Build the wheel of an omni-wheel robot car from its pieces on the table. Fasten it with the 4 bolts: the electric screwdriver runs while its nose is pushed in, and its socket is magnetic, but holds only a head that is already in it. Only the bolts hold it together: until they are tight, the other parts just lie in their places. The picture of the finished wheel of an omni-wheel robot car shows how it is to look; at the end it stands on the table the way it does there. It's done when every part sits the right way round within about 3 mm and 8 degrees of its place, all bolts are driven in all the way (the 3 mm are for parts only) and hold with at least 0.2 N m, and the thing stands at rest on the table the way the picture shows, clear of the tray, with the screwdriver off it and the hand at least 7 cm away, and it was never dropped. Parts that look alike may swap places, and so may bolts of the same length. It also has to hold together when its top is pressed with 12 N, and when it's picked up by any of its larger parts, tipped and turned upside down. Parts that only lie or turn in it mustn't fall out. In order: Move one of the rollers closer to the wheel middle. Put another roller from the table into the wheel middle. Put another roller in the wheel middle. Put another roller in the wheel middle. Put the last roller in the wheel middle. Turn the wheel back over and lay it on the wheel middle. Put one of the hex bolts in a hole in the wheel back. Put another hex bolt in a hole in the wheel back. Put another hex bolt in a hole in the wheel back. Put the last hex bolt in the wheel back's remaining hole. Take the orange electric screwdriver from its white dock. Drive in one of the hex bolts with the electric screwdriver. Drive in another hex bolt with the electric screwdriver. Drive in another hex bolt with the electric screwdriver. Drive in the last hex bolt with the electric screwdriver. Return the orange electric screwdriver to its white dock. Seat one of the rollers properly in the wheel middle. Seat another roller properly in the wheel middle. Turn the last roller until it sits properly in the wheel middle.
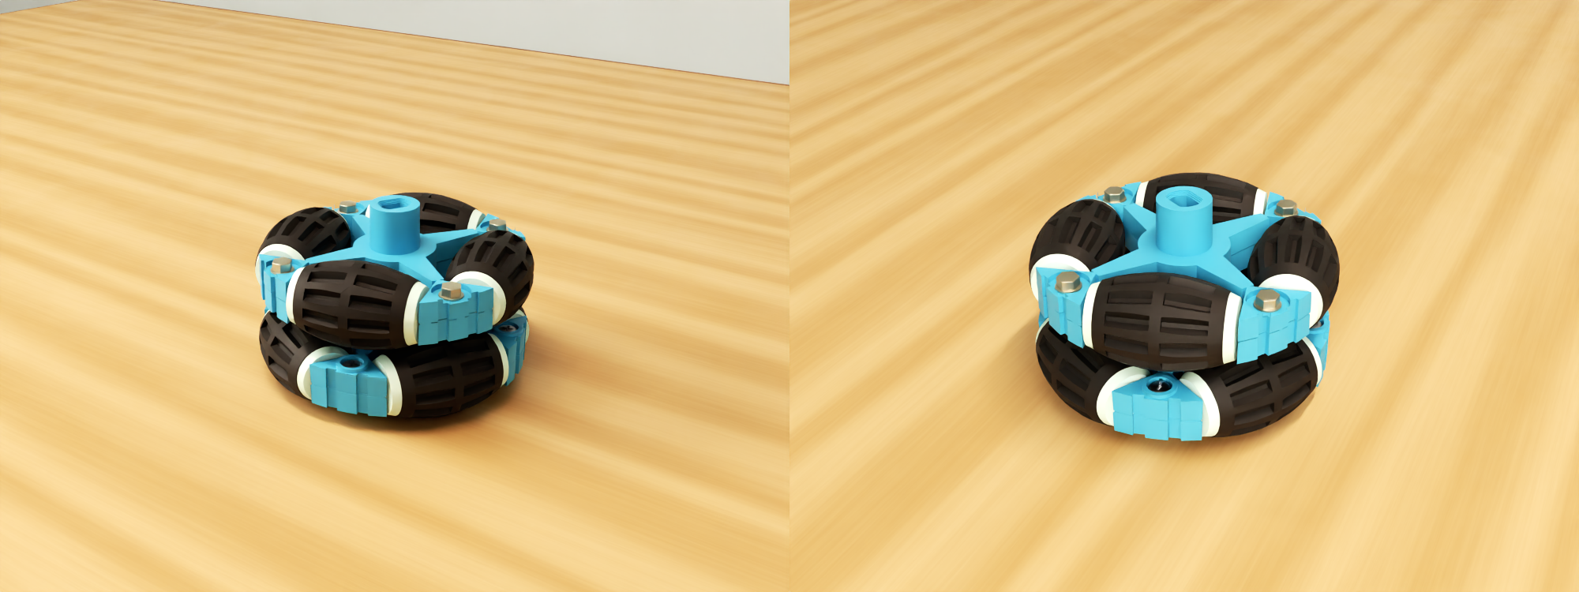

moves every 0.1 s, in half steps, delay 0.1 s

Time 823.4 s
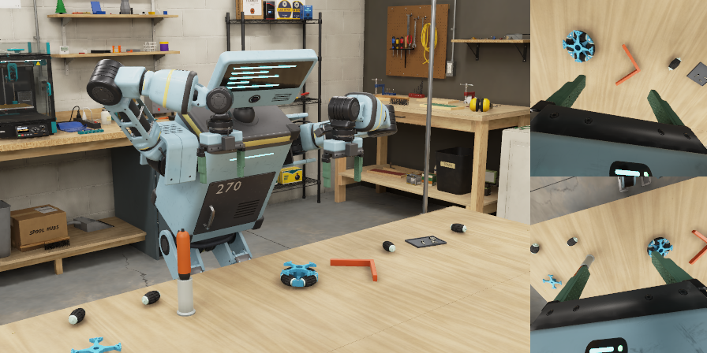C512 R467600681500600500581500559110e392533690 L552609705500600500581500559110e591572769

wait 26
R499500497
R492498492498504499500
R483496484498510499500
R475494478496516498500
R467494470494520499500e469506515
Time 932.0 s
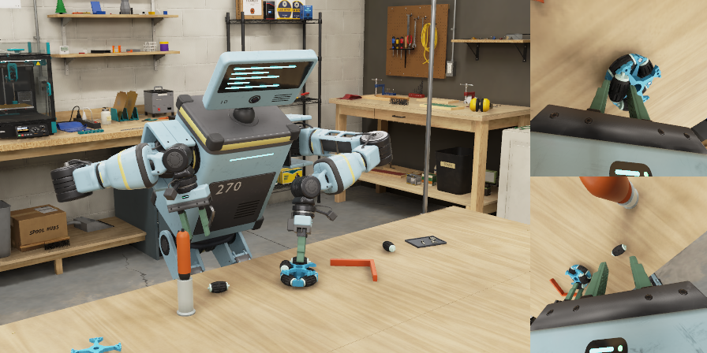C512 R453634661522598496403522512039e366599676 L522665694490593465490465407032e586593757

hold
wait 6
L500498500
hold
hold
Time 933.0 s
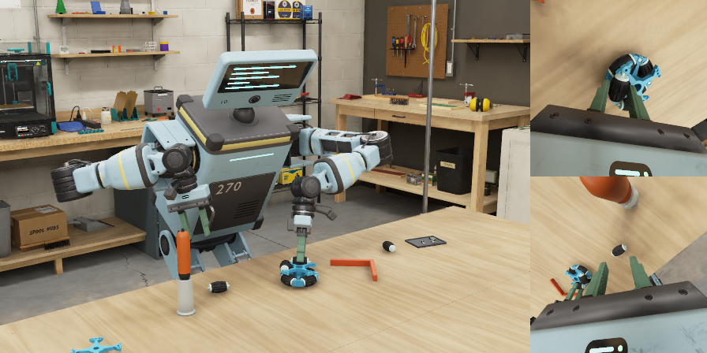C512 R453634661522598496403522512039e366599676 L522664694490593466490465407032e586593757

L501500498
hold
L500502500
L500504500
L500506500
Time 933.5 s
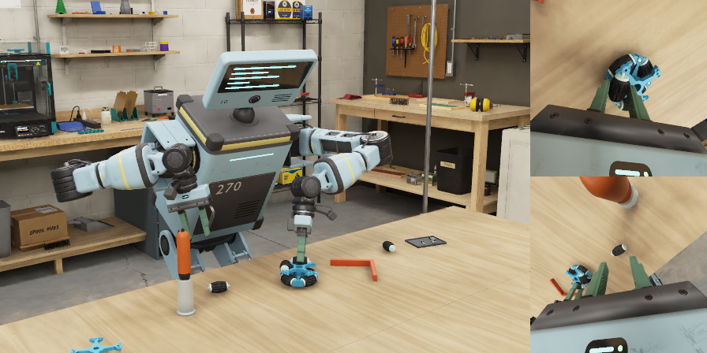C512 R453634661522598496403522512039e366599676 L522665694490593465490465407032e586593757

L500500500
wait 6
L500498500
hold
L500498500
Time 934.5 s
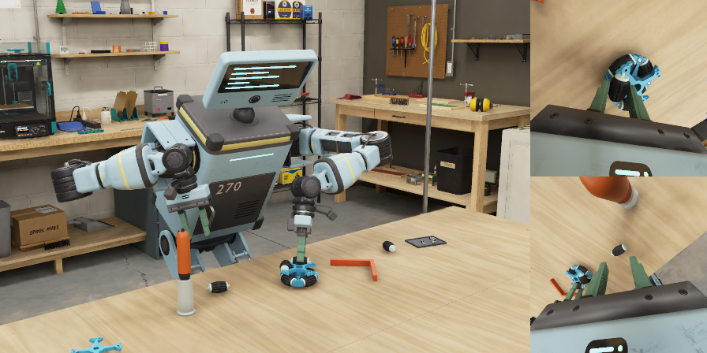C512 R453634661522598496403522512039e366599676 L522664694490593466490465407032e586593757

hold
L498500499
L498502499
L500504500
L500506500
L500506500
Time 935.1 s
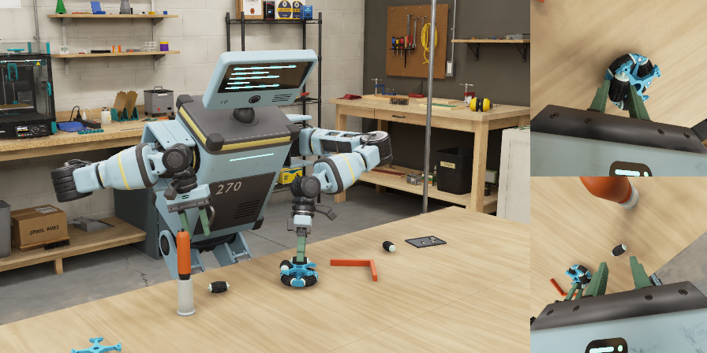C512 R453634661522598496403522512039e366599676 L522665694490593466490465407032e586593757

L500500500
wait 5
L500500500500500500515
L500500500499500502507
hold
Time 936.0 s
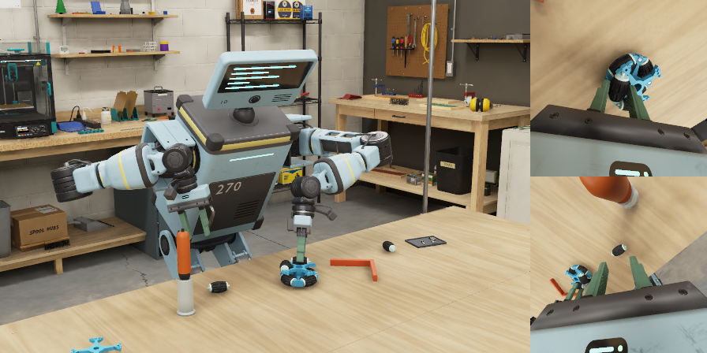C512 R453634661522598496403522512039e366599676 L522665694490593466490465407037e586593757

hold
hold
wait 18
L500500500498500499461
hold
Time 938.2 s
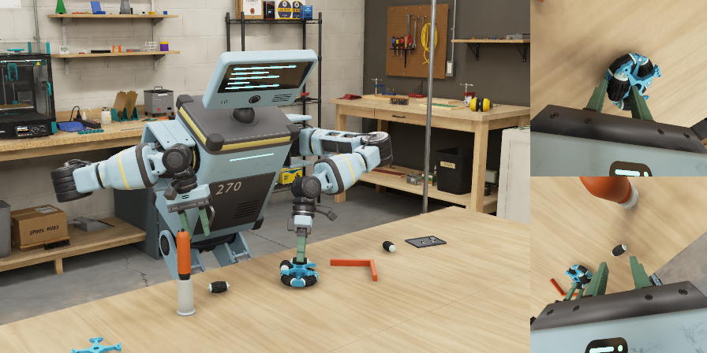C512 R453634661522598496403522512039e366599676 L522665694490593465490464407039e586594757

hold
hold
L500500500507500499500
L501500498521500496500
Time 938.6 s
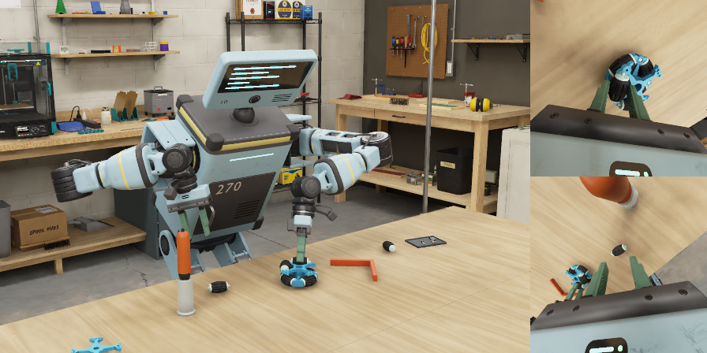C512 R453634661522598496403522512039e366599676 L522665694490593465490464407032e586594757

L498500499524500495500
L498498499512500499500
hold
hold
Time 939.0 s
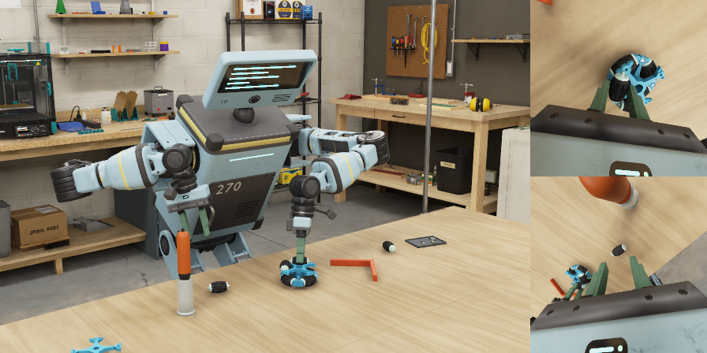C512 R452634661522598496403522512039e366599676 L522664694492597477489476404032e583592754

L500502500500500500515
L500500500500500500507
hold
L500500500
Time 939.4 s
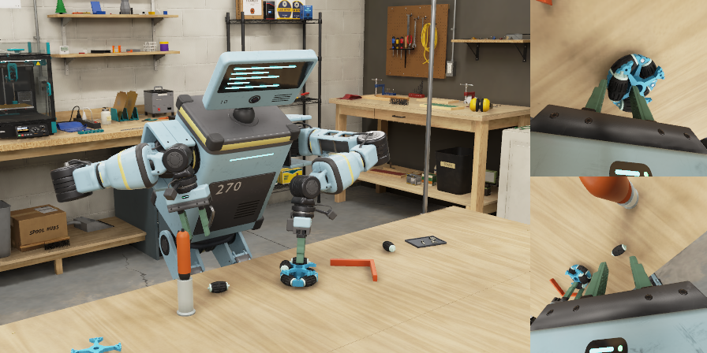C512 R453634661522598496403522512039e366599676 L522664694492597477489476404039e583592754

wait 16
L500500500497500501500
L500500500484500502500
L500500500477500503500
L500500500484500502500
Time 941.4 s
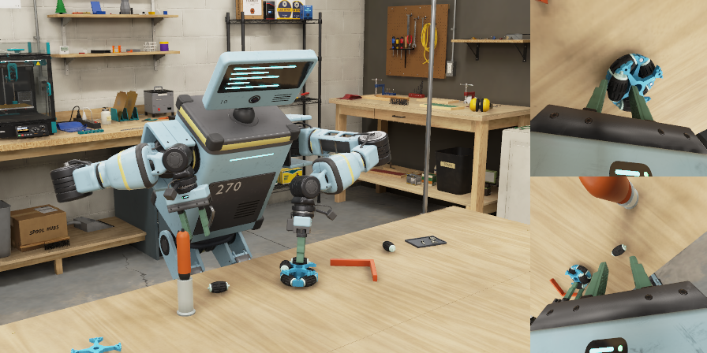C512 R453634661522598496403522512039e366599676 L522665694491595469489469406039e584593755

L500500500
hold
hold
L500500500500500500461
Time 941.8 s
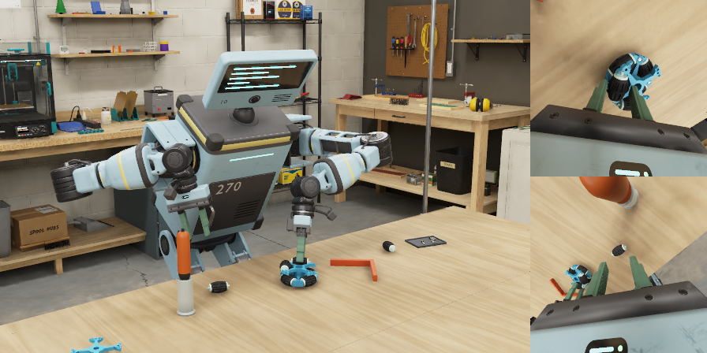C512 R452634661522598496403522512039e366599676 L522665694491593465489464407039e586594757

hold
hold
hold
L501500498504500500500
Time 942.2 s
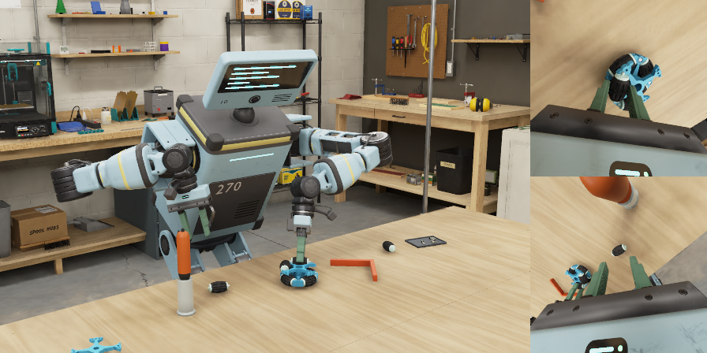C512 R453634661522598496403522512039e366599676 L522665694491593465489464407032e586594757

L501500498518500499500
L501500498526498496500e476482476
L498500499517500496500
hold
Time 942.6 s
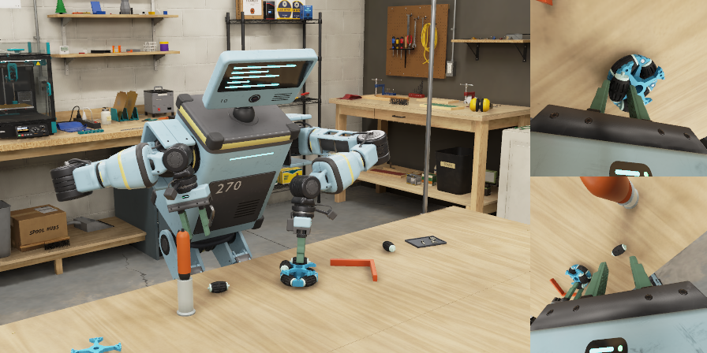C512 R453633661522598496403522512039e366598676 L522664694492597478489477403032e583592754

hold
L500500500500500500515
L500500500500500500507
hold
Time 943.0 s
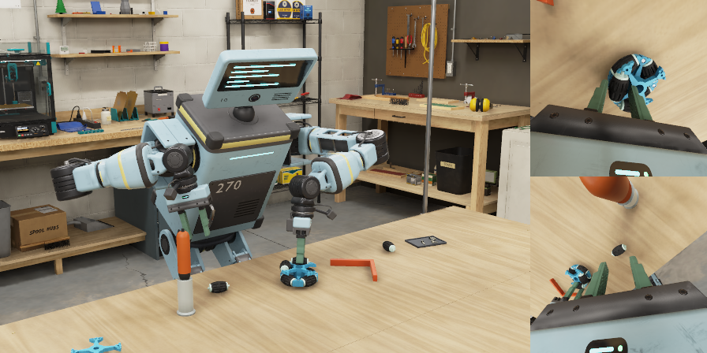C512 R453634661522598496403522512039e366598676 L522665694492597478489478403044e582591753

hold
hold
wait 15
L501500498497498501500
L503500499484498502500
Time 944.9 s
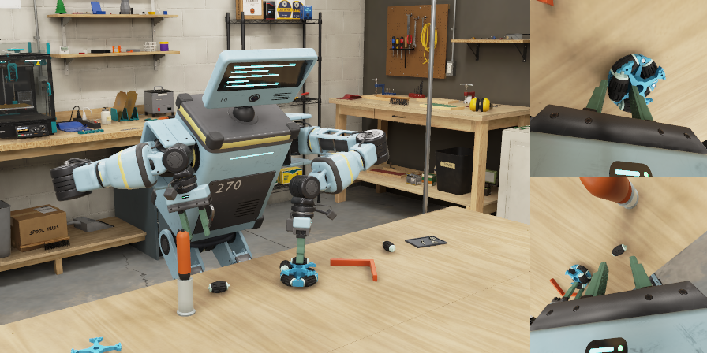C512 R453634661522598496403522512039e366598676 L522664694492597478489477403039e582591753

L502500501472500505500
L499500502467502505500
L499500502470500504500
L498500499483500504500
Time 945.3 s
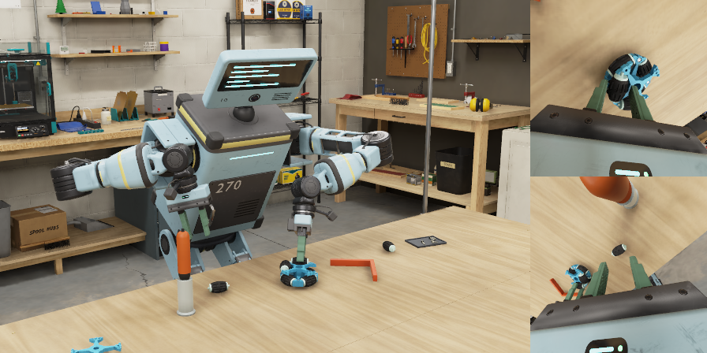C512 R453634661522598496403522512039e366598676 L522665694490590459490458410039e587593758

L498500499495500502500
L500500500
hold
hold
L500500500500500500461
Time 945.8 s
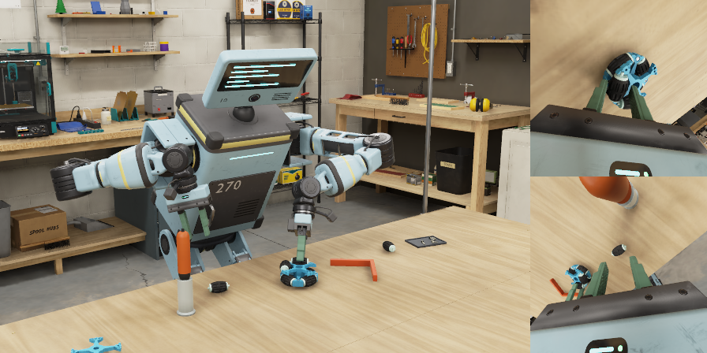C512 R452634661522598496403522512039e366598676 L522665694489588454491453412039e589595761

hold
hold
hold
L500500500503500499500
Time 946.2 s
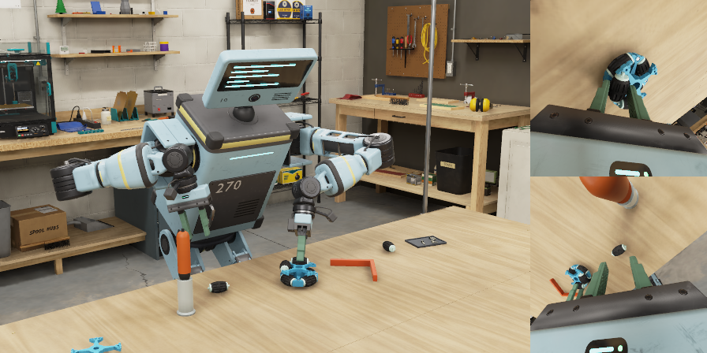C512 R453634661522598496403522512039e366598676 L522665694489588454491453412032e589595761

L500500500517500496500
L501500498528500495500e475472472
L499500497533500495500
L500500500530500496500
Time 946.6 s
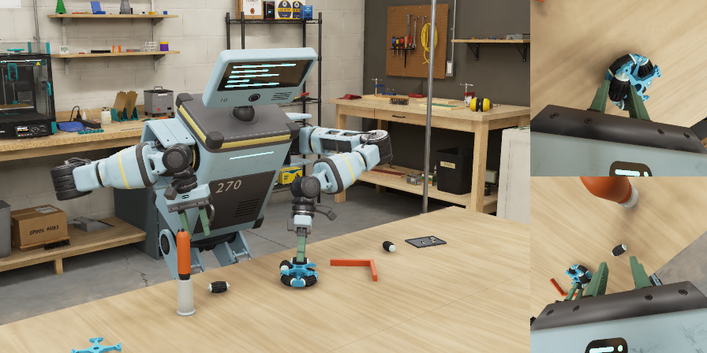C512 R453634661522598496403522512039e366598676 L522664694491594468490467406032e586592757

L500500500518500499500
hold
hold
L500500500498500499514
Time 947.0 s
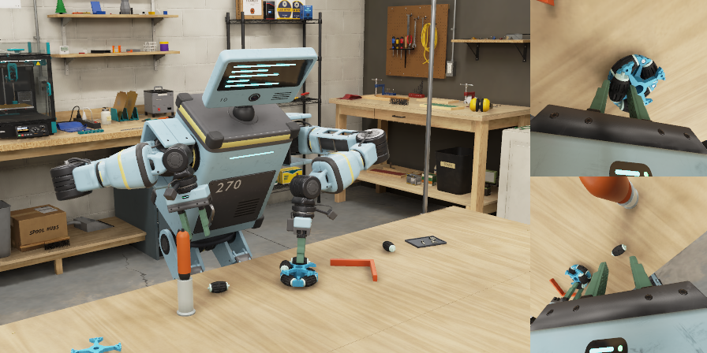C512 R453634661522598496403522512039e366597676 L522664694492597479490478403032e582591753

L500500500500500500507
hold
hold
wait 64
R500494500 L499494502
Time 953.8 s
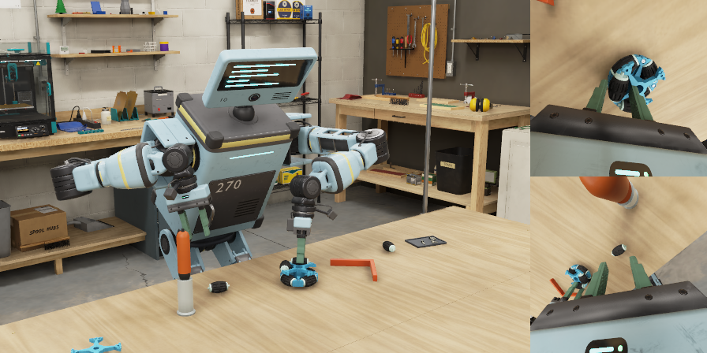C512 R453634661522598496403522512039e366597676 L522664694492597478490478403039e582591754

R500478500 L502476505
R500460500 L503458508
R499446502 L501450507e503464508
R499438502e518498484 L501448503
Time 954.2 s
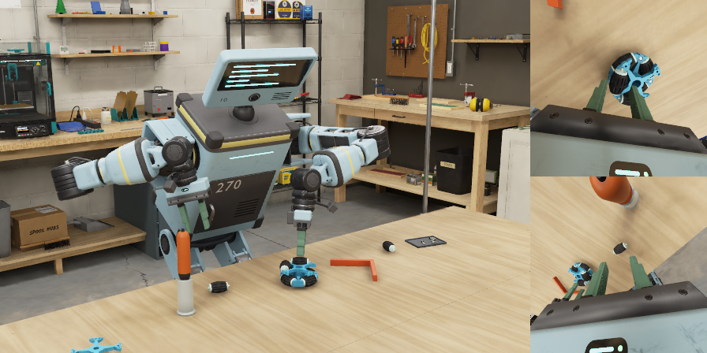C512 R452627661522598496403522512039e367597675 L523658695492597478490478403039e583588755

R500438500 L501454498
R500444500 L500468500501500498500
R503452499 L501480498
R503468499
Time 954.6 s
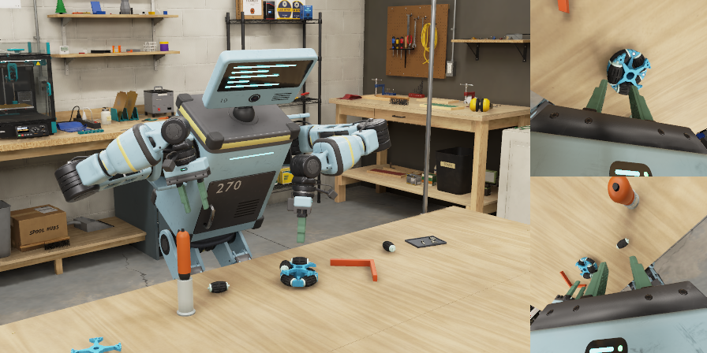C512 R452614661522597496403522512039e371596671 L523649695492597478490477403039e584582756

R500486500 L500502500
hold
hold
R500500500
hold
